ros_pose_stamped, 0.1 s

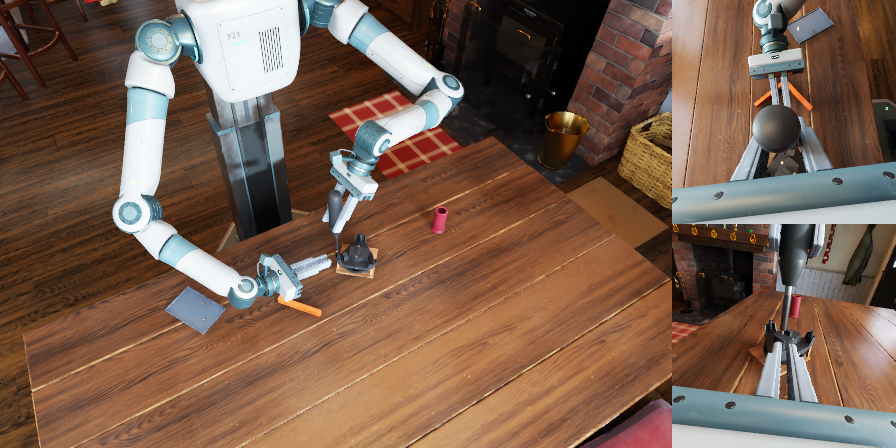R 558 -39 96, -9 97 -24, 100 9 -1, 10. L 549 -3 235, 6 -49 -87, -99 -10 -1, 37. Base. Camera 1318 -409 1220, -58 31 -75, 49 87 -2
right_pose: {position: {x: 0.5579, y: -0.0386, z: 0.0961}, orientation: {x: -0.534, y: -0.577, z: -0.414, w: 0.459}}
right_gripper: {position: 0.0096}
left_pose: {position: {x: 0.5490, y: -0.0033, z: 0.2352}, orientation: {x: 0.718, y: -0.648, z: 0.190, w: 0.168}}
left_gripper: {position: 0.0368}
base: {forward: 0.0000, left: 0.0000, turn_left: 0.000}

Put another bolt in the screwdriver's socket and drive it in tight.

right_pose: {position: {x: 0.5578, y: -0.0382, z: 0.0965}, orientation: {x: -0.534, y: -0.577, z: -0.414, w: 0.459}}
right_gripper: {position: 0.0098}
left_pose: {position: {x: 0.5340, y: 0.0536, z: 0.2307}, orientation: {x: 0.718, y: -0.648, z: 0.189, w: 0.169}}
left_gripper: {position: 0.0000}
base: {forward: 0.0000, left: -0.0001, turn_left: 0.000}
